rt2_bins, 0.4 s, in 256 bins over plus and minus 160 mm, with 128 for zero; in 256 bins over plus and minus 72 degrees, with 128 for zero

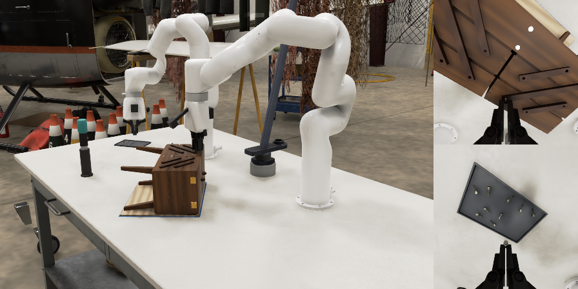R 218 -660 80, 12 18 -98, -91 40 -4, 2. L 319 29 186, 0 -1 -100, -6 -100 1, 5. Camera 1191 1366 635, -56 -78 -27, -81 58 -2

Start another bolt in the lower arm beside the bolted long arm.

0 128 128 128 128 128 128 255 128 130 129 128 127 93 200
